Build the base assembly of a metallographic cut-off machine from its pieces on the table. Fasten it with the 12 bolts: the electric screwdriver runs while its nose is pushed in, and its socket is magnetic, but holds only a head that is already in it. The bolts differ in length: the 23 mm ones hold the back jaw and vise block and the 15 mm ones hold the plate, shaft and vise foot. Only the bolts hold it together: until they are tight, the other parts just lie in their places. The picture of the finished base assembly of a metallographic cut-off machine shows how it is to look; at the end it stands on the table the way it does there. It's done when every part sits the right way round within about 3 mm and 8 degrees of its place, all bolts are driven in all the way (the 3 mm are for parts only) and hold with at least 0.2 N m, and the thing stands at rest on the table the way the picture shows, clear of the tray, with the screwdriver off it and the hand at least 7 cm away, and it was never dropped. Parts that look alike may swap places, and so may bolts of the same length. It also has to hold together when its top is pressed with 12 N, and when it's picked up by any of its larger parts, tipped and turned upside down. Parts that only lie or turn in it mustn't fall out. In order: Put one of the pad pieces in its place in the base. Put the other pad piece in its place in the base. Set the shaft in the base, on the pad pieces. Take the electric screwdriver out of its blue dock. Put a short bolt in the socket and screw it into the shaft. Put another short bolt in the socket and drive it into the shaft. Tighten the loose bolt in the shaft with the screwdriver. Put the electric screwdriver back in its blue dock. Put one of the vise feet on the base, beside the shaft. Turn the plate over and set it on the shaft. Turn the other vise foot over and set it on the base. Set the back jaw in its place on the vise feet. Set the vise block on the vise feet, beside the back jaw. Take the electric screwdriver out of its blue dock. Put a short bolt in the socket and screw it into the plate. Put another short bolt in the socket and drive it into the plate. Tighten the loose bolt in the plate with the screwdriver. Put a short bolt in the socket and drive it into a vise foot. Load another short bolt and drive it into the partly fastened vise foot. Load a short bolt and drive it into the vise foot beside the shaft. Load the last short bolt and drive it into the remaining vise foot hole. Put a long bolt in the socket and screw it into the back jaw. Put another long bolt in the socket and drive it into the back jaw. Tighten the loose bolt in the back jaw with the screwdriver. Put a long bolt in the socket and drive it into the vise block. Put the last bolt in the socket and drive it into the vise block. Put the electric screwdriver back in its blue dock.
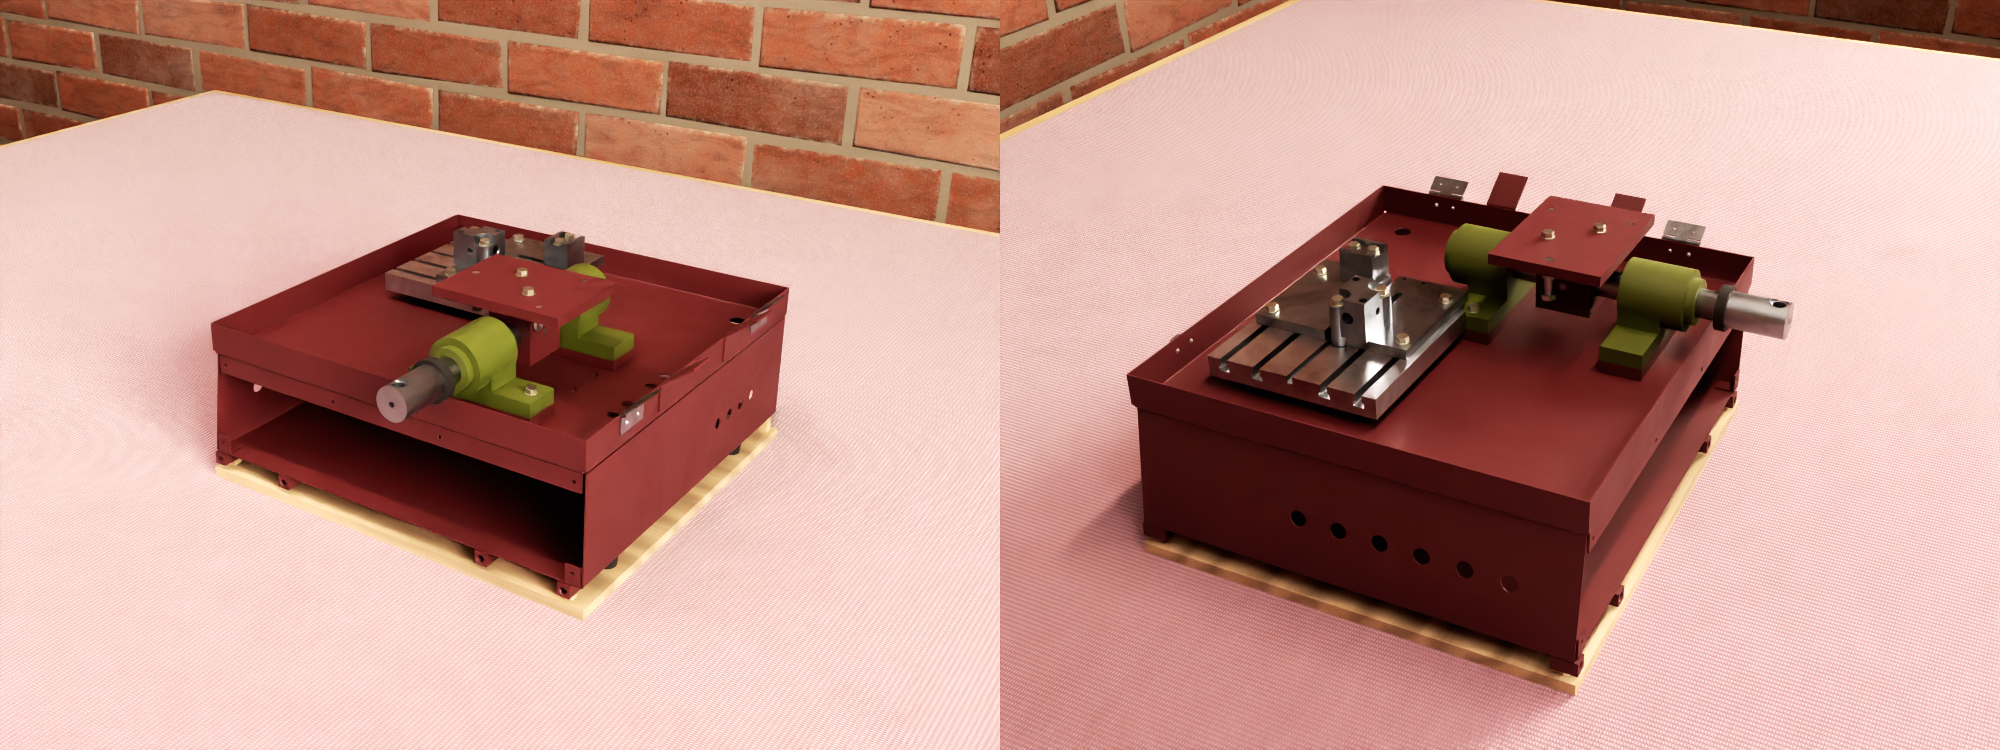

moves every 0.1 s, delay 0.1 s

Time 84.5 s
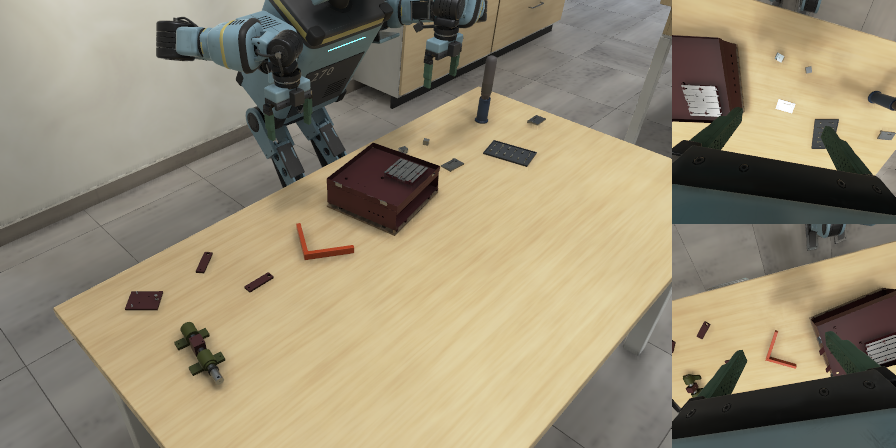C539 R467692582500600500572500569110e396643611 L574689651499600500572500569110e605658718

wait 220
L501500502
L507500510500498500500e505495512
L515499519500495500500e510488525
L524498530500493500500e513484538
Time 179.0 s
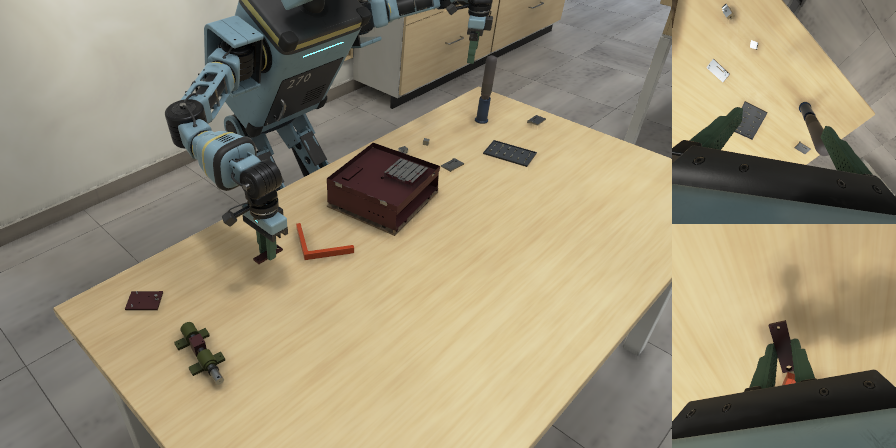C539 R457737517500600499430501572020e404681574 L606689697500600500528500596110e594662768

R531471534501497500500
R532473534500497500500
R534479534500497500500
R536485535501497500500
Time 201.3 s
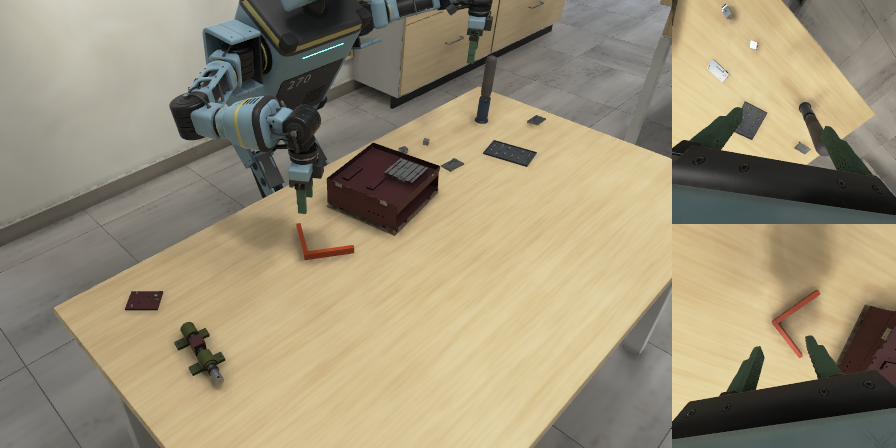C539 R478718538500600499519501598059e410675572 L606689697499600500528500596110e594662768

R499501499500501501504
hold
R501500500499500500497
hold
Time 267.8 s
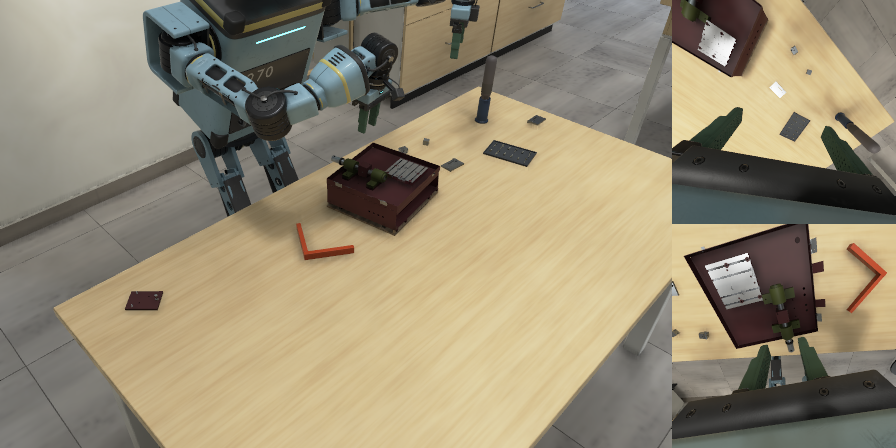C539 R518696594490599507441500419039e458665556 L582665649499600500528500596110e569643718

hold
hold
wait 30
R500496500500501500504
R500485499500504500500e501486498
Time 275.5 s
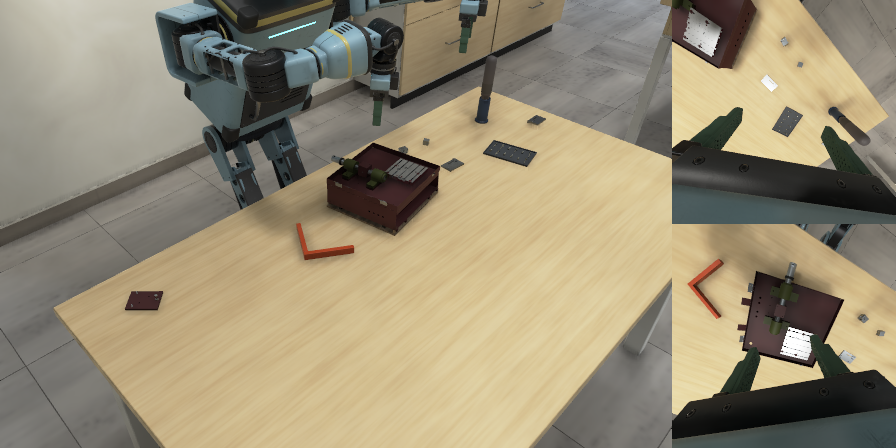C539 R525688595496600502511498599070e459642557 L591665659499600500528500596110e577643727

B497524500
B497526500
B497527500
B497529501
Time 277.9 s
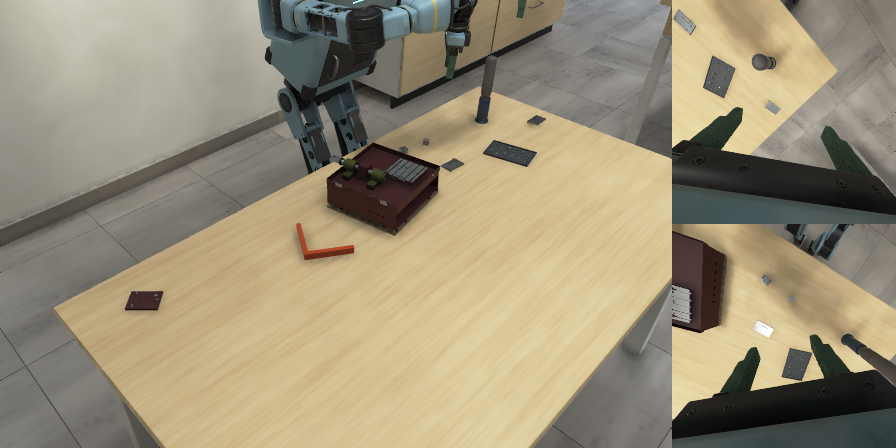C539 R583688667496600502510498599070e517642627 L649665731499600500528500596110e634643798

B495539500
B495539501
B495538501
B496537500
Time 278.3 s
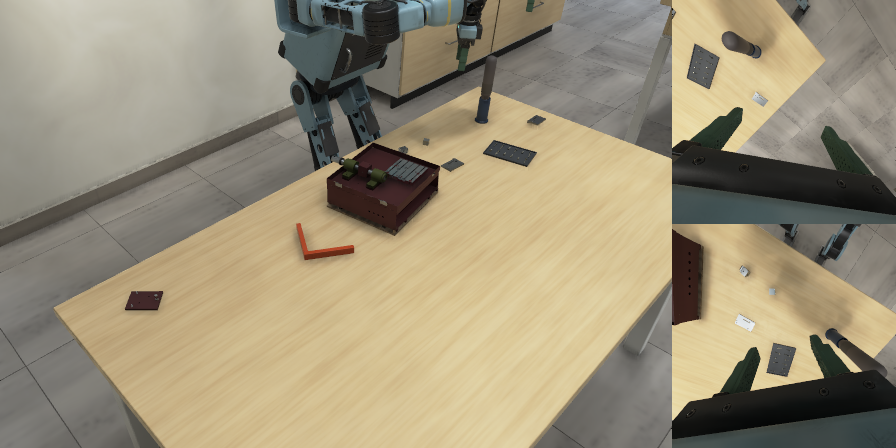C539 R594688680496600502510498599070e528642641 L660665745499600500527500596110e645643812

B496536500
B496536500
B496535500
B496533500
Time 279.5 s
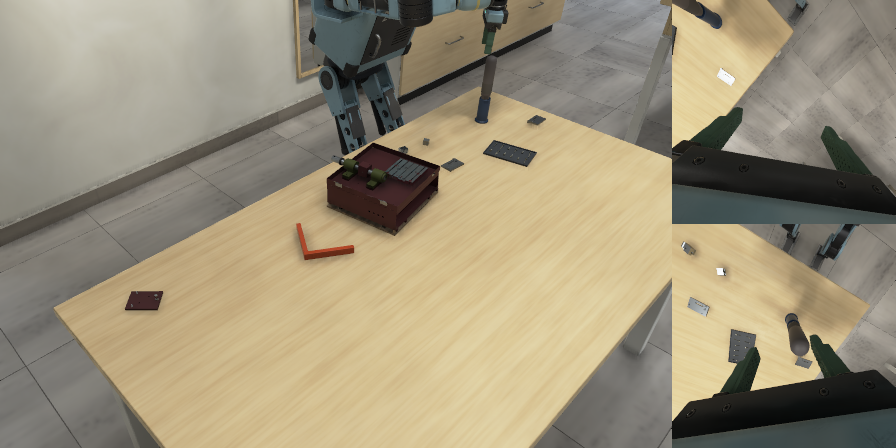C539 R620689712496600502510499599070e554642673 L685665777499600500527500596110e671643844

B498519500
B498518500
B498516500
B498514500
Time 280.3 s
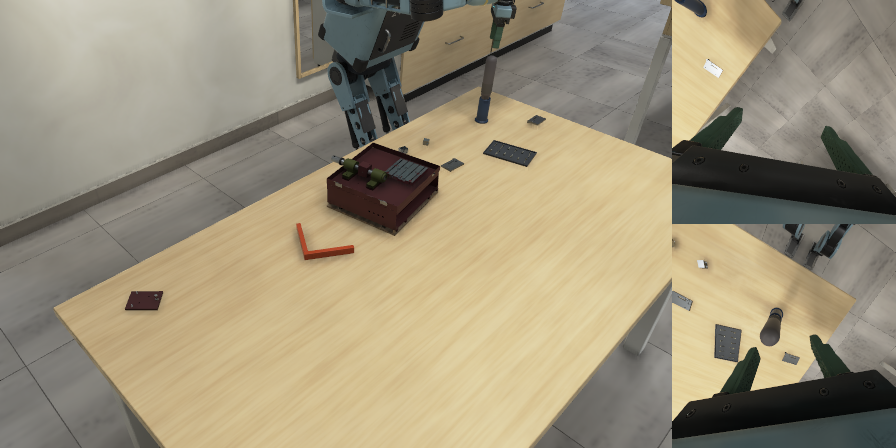C539 R629689723496600502510499599070e563642684 L694665787499600500527500596110e680643855

B499504500
hold
hold
hold
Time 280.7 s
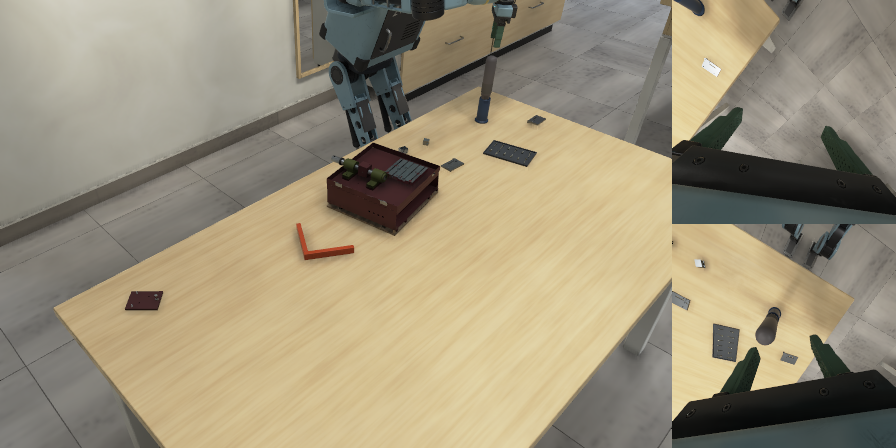C539 R630688724496600502510499599070e564642686 L695665789499600500527500596110e681643857

hold
hold
hold
hold
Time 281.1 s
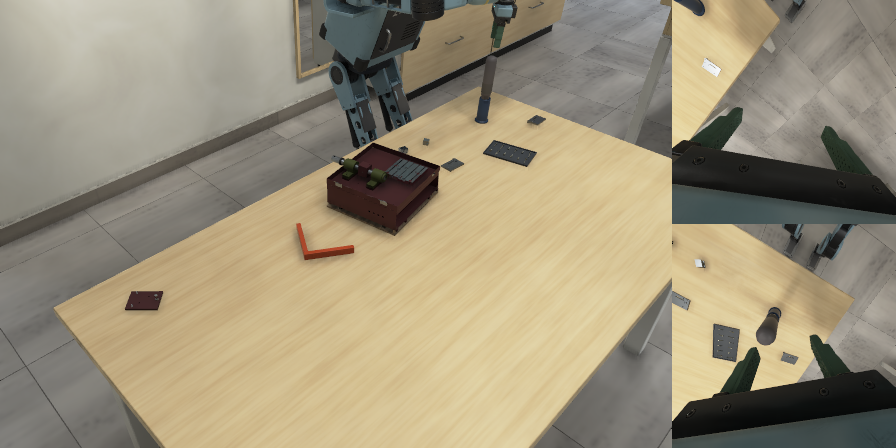C539 R629688724496600502510499599070e564642686 L695665789499600500527500596110e681643857

hold
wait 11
R500500499500506500500
R499501497499514500500
R499501495499524500500
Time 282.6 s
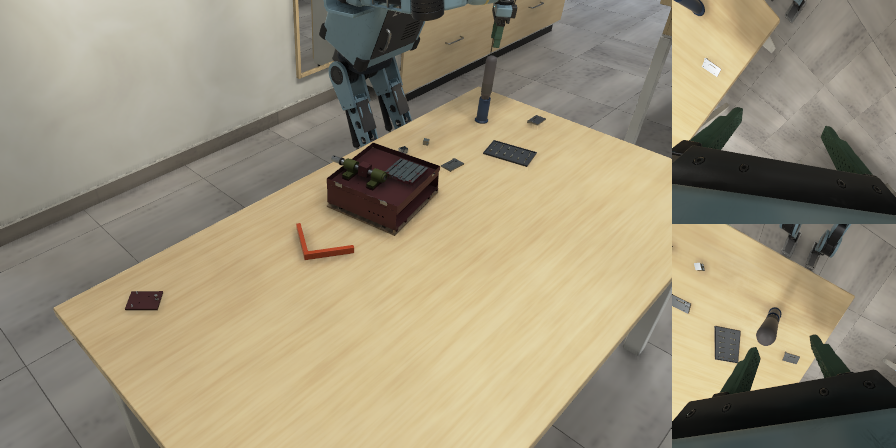C539 R629688724496600502517499599070e564642686 L695665789499600500527500596110e681643857

R499500494498533500500
R499500494498538500500
R499500493498540500500e496495497
R499500492499541500500
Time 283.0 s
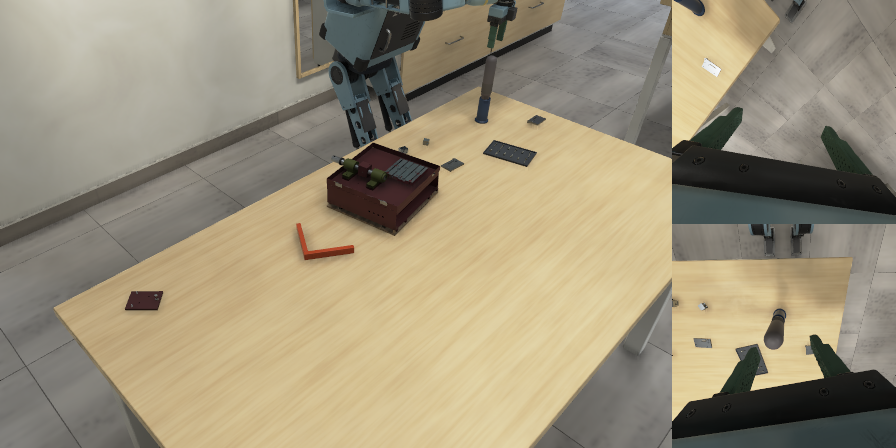C539 R629689721497600501562501579070e563642685 L695665789499600500527500596110e681643857

R498500493499542499500
R498501494499541499500
R498501493499541500500e495495497
R499501493499540500500
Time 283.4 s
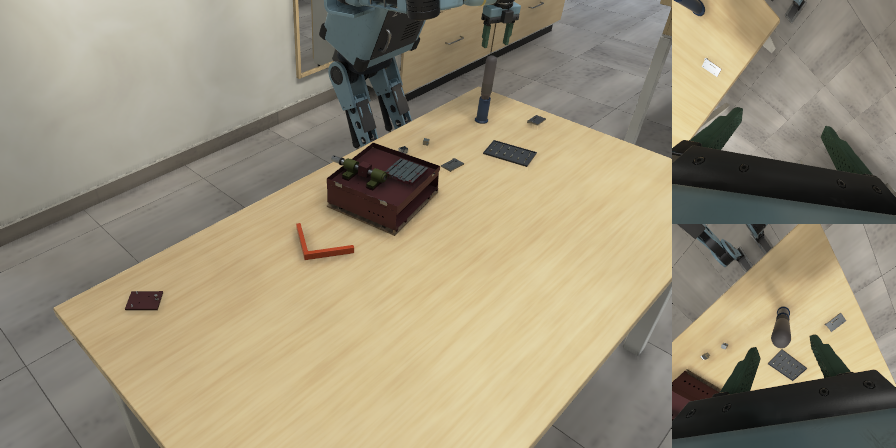C539 R628689718498600501596501528070e561641683 L695665789499600500527500596110e681643857

R499500493499537499500
R499501495499530499500
R499500496499521500500
R500500498500511500500
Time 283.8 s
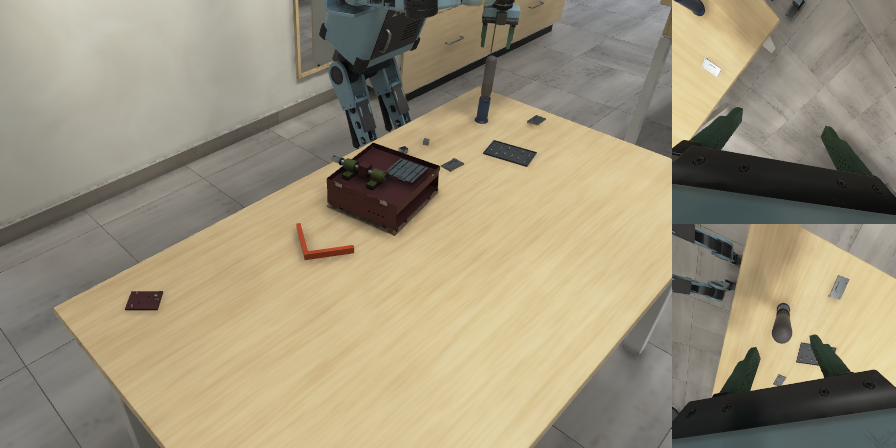C539 R628689716499600500598501478070e559640682 L695665789499600500527500596110e681643857

R500500500500504500500
R500500500
hold
hold
hold
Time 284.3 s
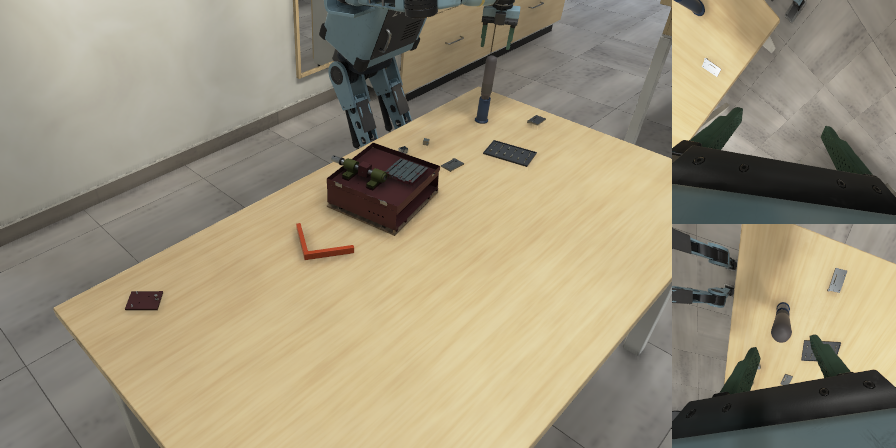C539 R628689715499600500596501472070e559639682 L695665789499600500527500596110e681643857

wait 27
R500504501500500500493
R499513502
R499524503500500500492
R499533503e500515499
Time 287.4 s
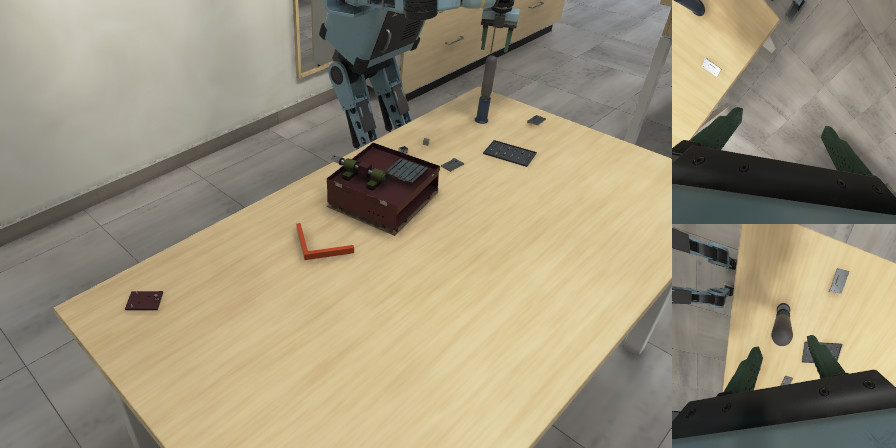C539 R628693716499600500596501472060e559641682 L695665789499600500527500596110e681643857

R500537503
R500537503
R500533503
R500523501
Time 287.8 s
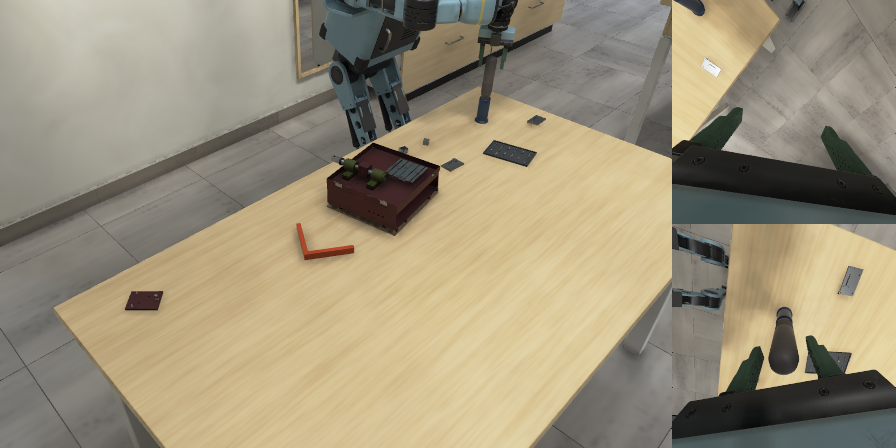C539 R627709717499600500596501472060e560648682 L695665789499600500527500596110e681643857

R500515500
R499510499
R499506500
R499504500
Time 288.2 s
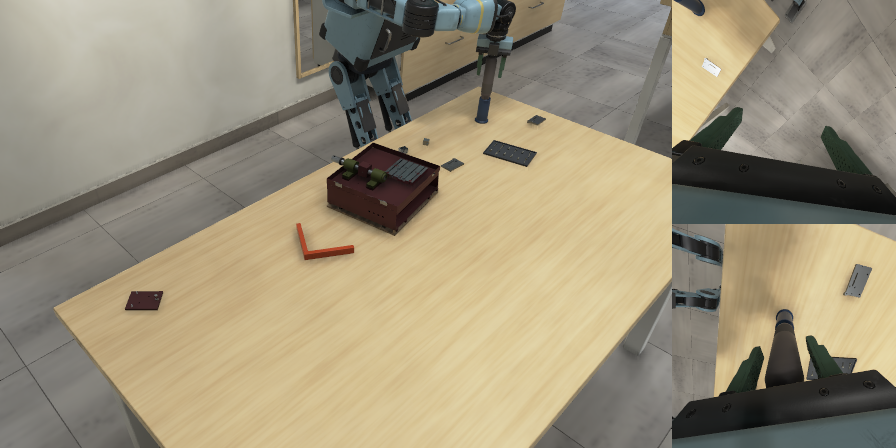C539 R627715717499600500596501472060e560653682 L695665789499600500527500596110e681643857

R500503500
hold
hold
R500500500500500500460
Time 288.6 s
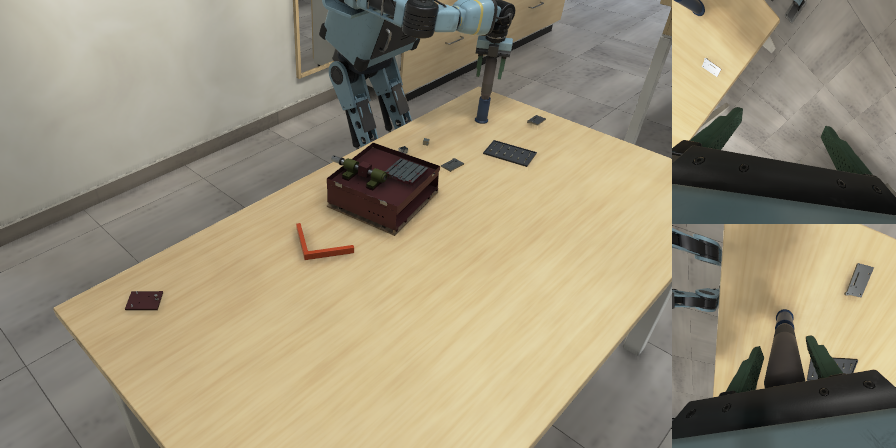C539 R627716717499600500596501472060e559654682 L695665789499600500527500596110e681643857

R500500500500500500460
R500500500500500500460
R500500500500500500464
hold
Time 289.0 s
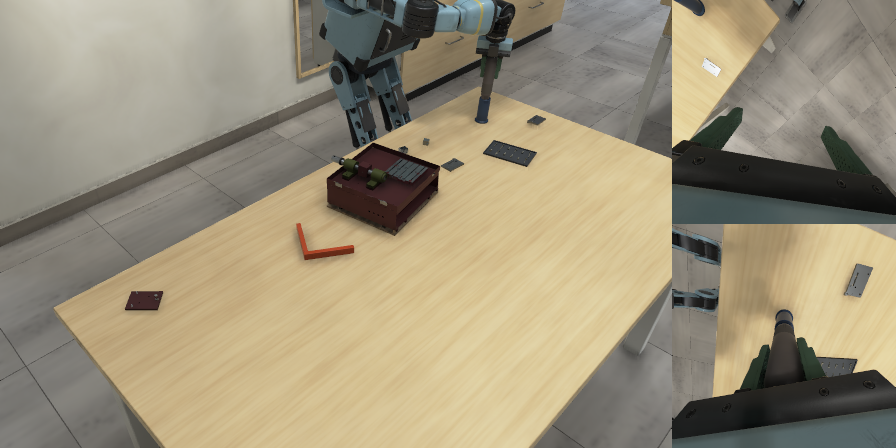C539 R627716717500600500596500472036e559654682 L695665789499600500527500596110e681643857

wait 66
R499499500 L500500500500499500489
R500491500e501492500 L501500494500493500500e501496496
R501479500 L503500486500486500470e501489491
R502462499 L504500477500477500500e501482484
R501453499 L504500471500470500475e501479479
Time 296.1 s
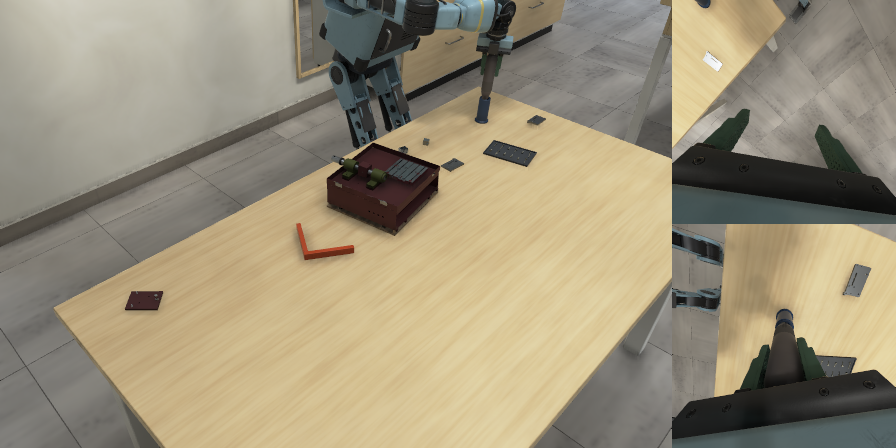C539 R627712717499600500596501472036e560651682 L695665786499600500517500599085e681641855

R500452499 L505501467500467500500
R498456500 L507502466500466500475e502490469
R499463502 L508500466499466499500
R497478506 L508500468500466499476
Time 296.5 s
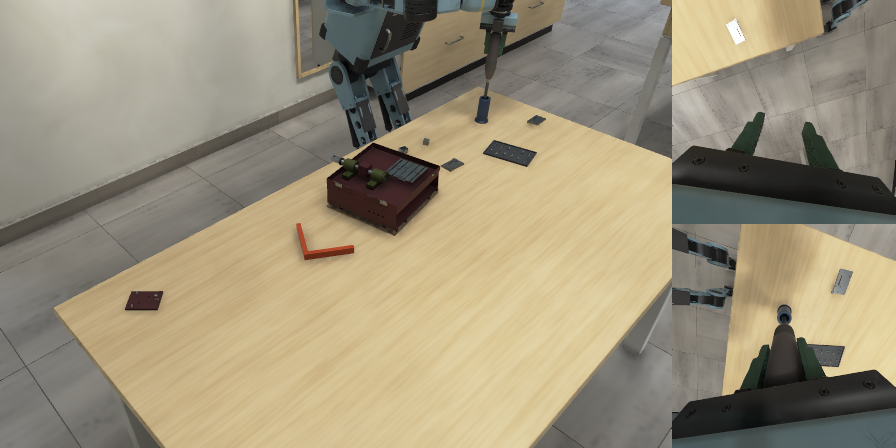C539 R627693717499600500596501472036e559641682 L698665772499600501470499595046e682634843

R497490506 L507501468500467500500
L507500468500468500487
L506500474500474499500
L504500482499481499500
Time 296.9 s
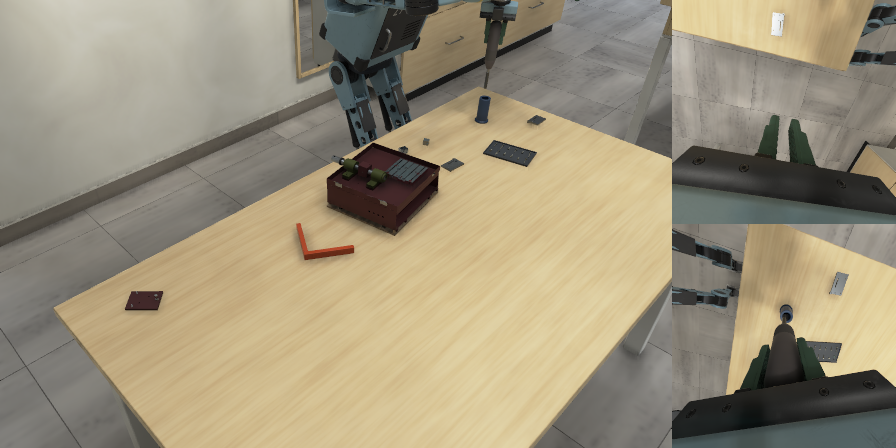C539 R626687719499600500596501472036e559638682 L701665758498600500428498569013e681632829

L502500491499489500500
hold
hold
hold
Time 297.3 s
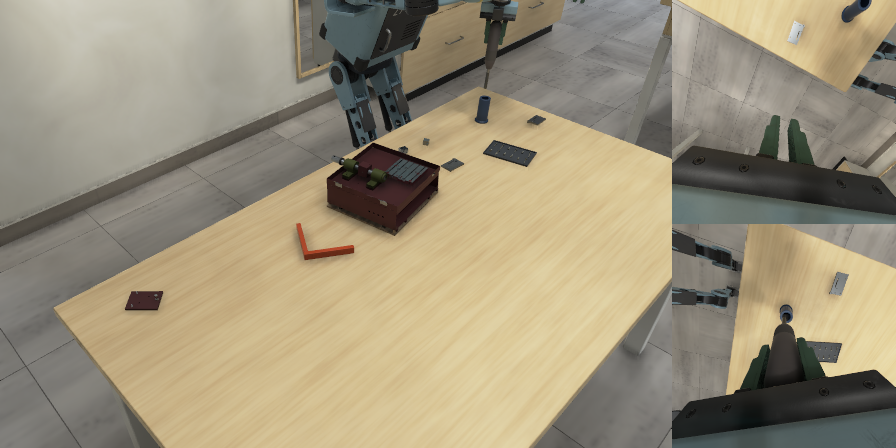C539 R626687719499600500596501472036e559638682 L702665753499600500416499554013e681631824

hold
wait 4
B500498500
B501496500
B502492500
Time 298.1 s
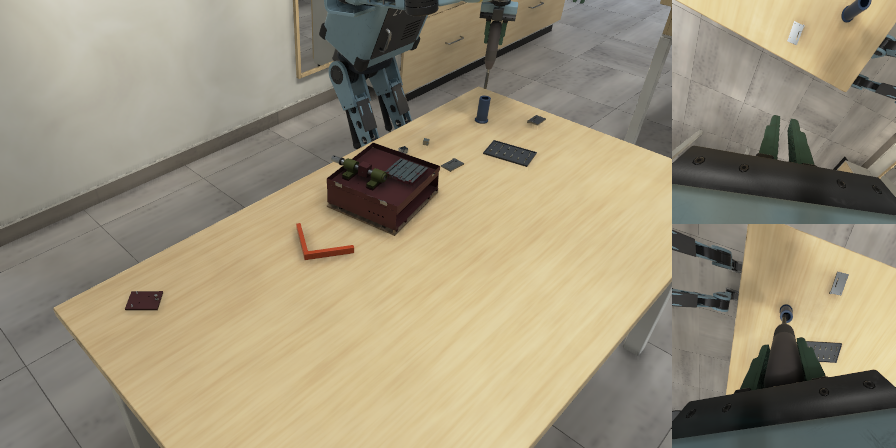C539 R626687718499600500596501472036e559638682 L702665753499600500416499554013e680631824

B502489500
B503486500
B504483500
B504480500
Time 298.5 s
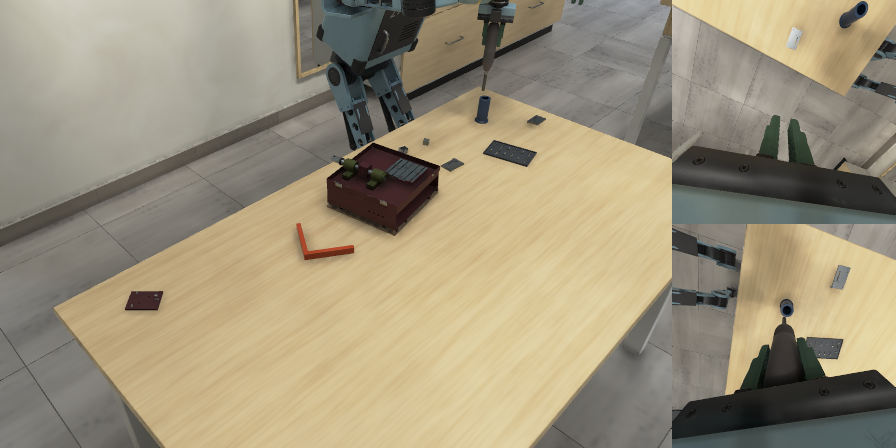C539 R623687714499600500596501472036e556638678 L699665748499600500416499554013e678631820

B504477500
B505474500
B506472501
B506470501
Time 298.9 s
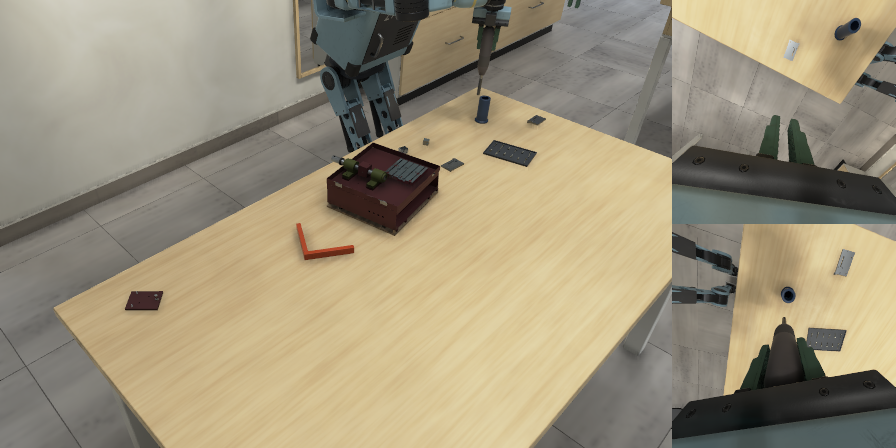C539 R617687705499600500596501472036e551638670 L693665740499600500416499554013e672631812

B506468500
B507466500
B507465500
B507464500
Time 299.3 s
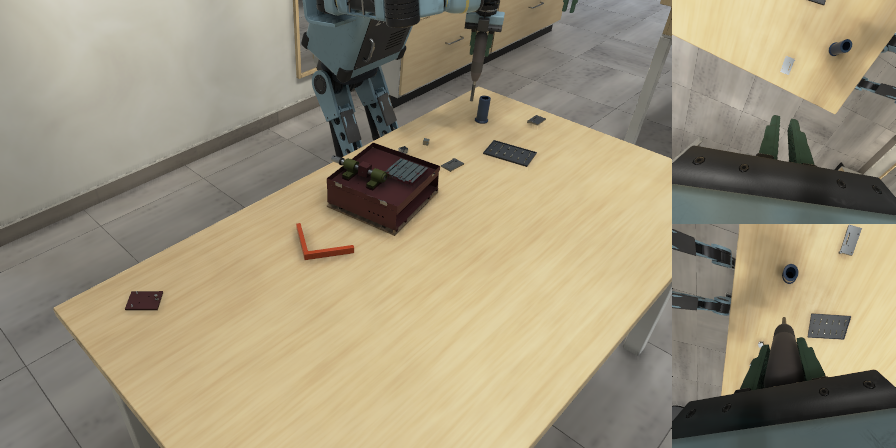C539 R609687693499600500596501472036e543638659 L685665728499600500416499554013e664631800

B508462500
B508461501
B508461501
B508461500
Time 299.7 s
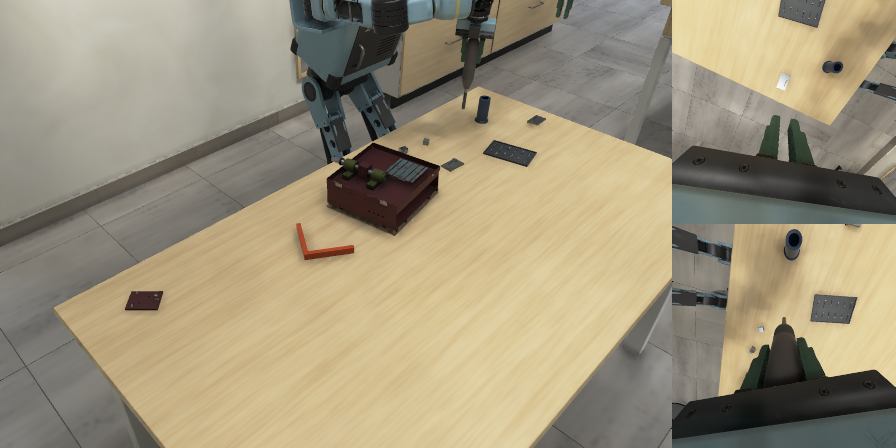C539 R600687679499600500596501472036e534638645 L676665714499600500416499554013e655631787

B508461500
B508461500
B507461500
B507462500
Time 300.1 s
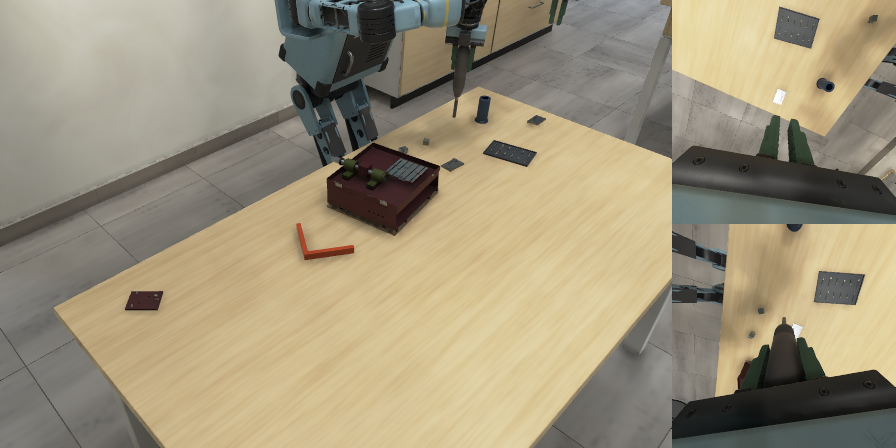C539 R590687665499600500596501472036e524638630 L666665699499600500416499554013e645631772

B507464501
B507465501
B507466500
B507468500
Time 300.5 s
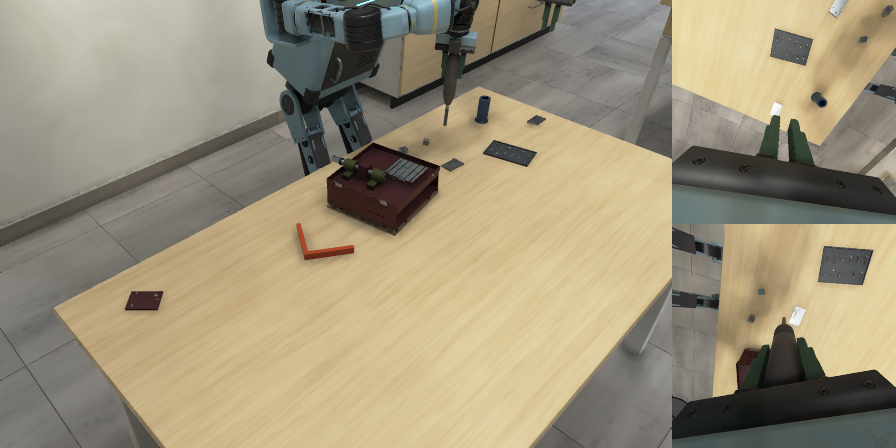C539 R581687652499600500596501472036e515638617 L657665687499600500416499554013e636631759

B506470500
B505473500
B505475500
B505478500
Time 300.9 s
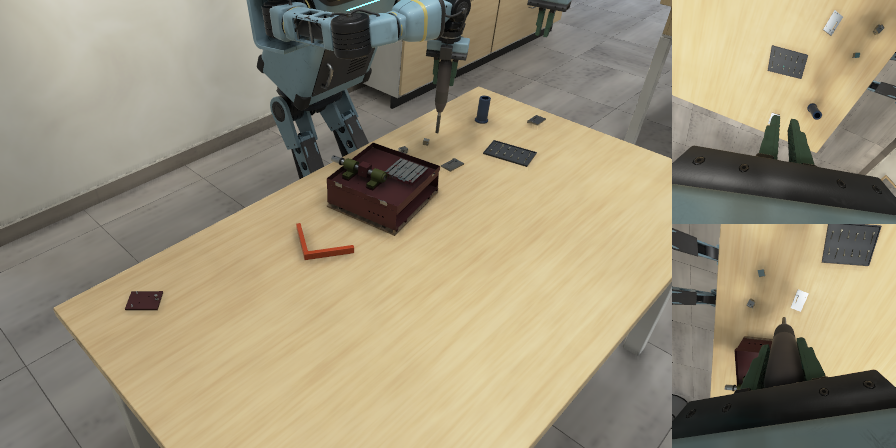C539 R574687641499600500596501472036e507638606 L649665676499600500416499554013e628631748

B504480500
B503483500
B503486500
B502489500
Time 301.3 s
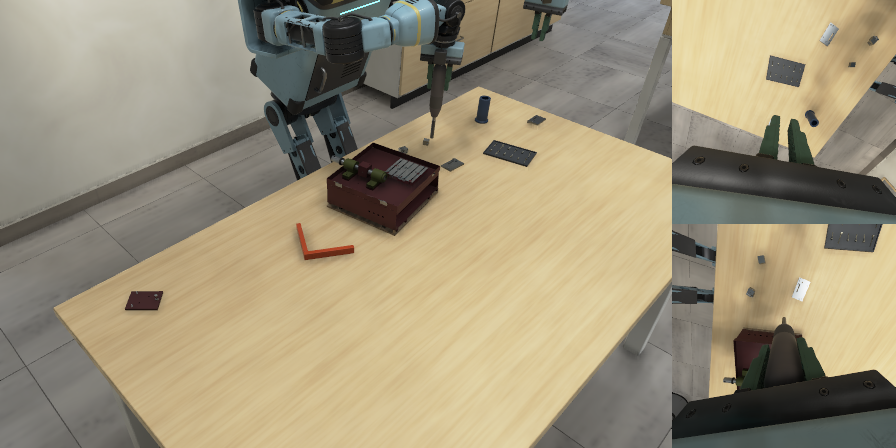C539 R569687634499600500596501472036e502638598 L645665669499600500416499554013e623631741

B501493500
B501496500
hold
hold
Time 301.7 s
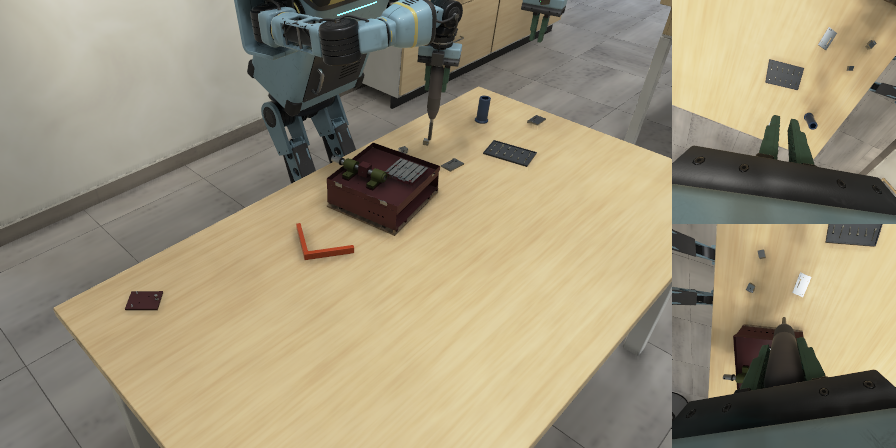C539 R567687632499600500596501472036e500638595 L643665666499600500416499554013e621631738

hold
hold
hold
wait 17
R500497500 L500502500
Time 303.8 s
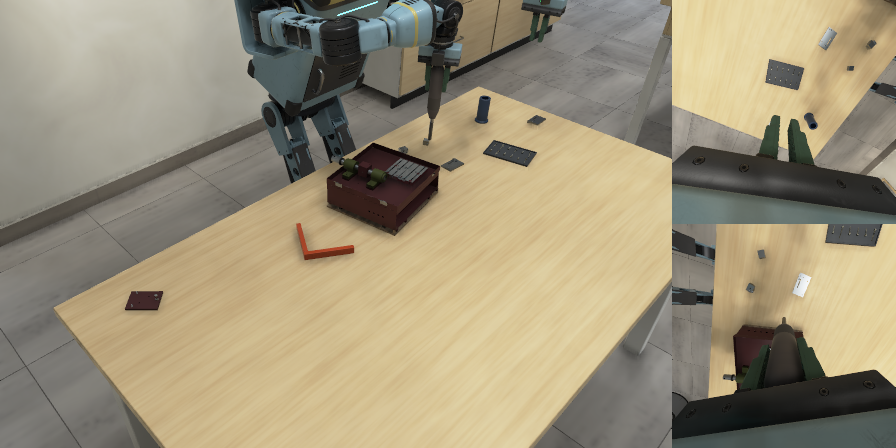C539 R567687632499600500596501472036e500638595 L643665666499600500416499554013e621631738

R499488501 L499510500
R499478503 L499521501
R499469504 L499535501
R500465503 L499547500
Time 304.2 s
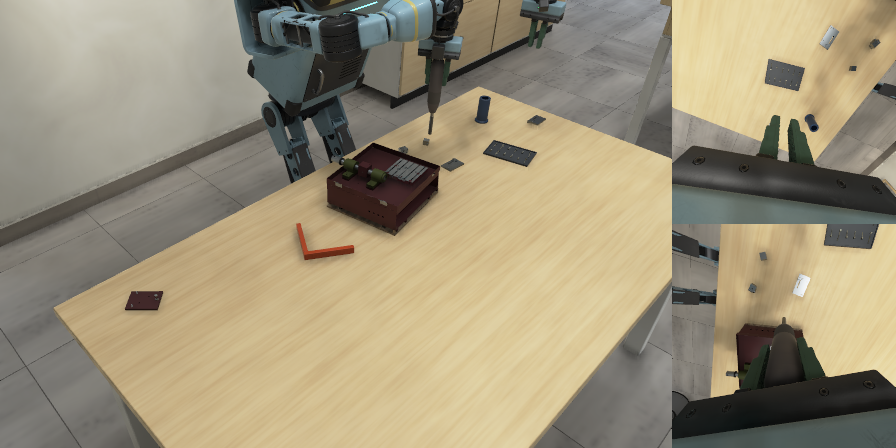C539 R567681633499600500596501472036e500636596 L643672666499600500416499554013e622633739

R500470502 L500552500
R500477502 L500553500
R500485501500501500500 L500552499
R500490501 L501551499
